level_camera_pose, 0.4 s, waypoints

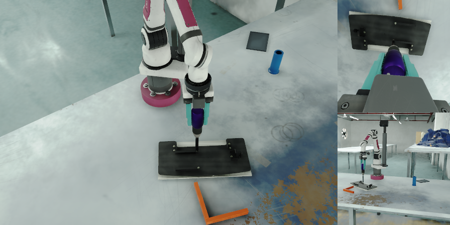R 47 663 532, 1 100 -3, -100 1 -2, 37. Camera 857, -5 76 65, 100 6 0
R512666383501600497400501498037

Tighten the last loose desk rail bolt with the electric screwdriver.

R512667383501600497400501498000
